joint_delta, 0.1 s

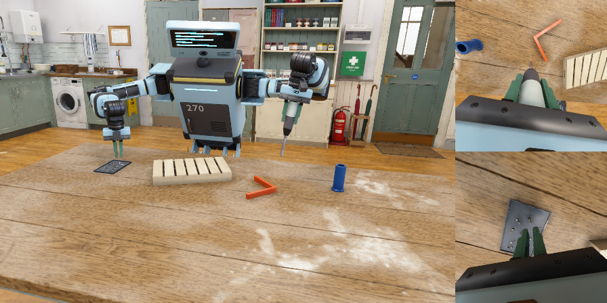R joints 102 56 -78 109 79 -90 21, 484 -285 53, 0 0 -100, -53 85 0, 9. L joints 127 70 -74 90 100 -109 24, 488 455 263, 0 -14 -99, 1 -99 14, 35. Torso joints 360. Base. Camera 1623 489 491, -93 -22 -31, -24 97 2

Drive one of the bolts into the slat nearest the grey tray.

R493499506499497499499501 L501475494551541535583490 T503 B500500500
